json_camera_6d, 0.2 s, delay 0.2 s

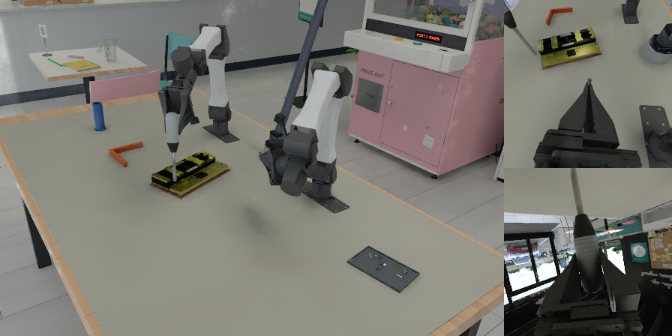R -229 -110 1317, -19 81 -55, 98 11 -17, 37. L 31 -34 1328, -59 15 79, 80 0 60, 2. Camera 723, 3 -89 -45
{"right": {"position": [-0.229, -0.110, 1.317], "rotation": [0.073, 0.575, 0.815, 0.979, 0.115, -0.169], "gripper": 0.037}, "left": {"position": [0.031, -0.034, 1.328], "rotation": [-0.089, -0.989, 0.121, 0.801, 0.001, 0.598], "gripper": 0.002}}

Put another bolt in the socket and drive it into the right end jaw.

{"right": {"position": [-0.174, -0.145, 1.314], "rotation": [0.006, 0.629, 0.777, 0.988, 0.118, -0.103], "gripper": 0.027}, "left": {"position": [0.031, -0.034, 1.328], "rotation": [-0.089, -0.988, 0.122, 0.801, 0.001, 0.599], "gripper": 0.000}}
